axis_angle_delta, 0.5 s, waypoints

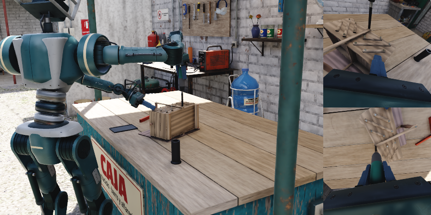R 494 -456 330, 14 -10 -99, 58 82 0, 32. L 421 -312 169, 12 -88 -47, -99 -13 -1, 0. Base. Camera -1197 -972 599, 91 34 -24, 35 -94 -3

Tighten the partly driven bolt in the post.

right position: 0.0 0.0 -0.7; rotation: -0.84 0.52 0.15 0.7; gripper: 0.0
left position: 0.0 0.0 0.0; rotation: 0.38 0.13 -0.92 0.6
base: 0.0 0.0 0.0
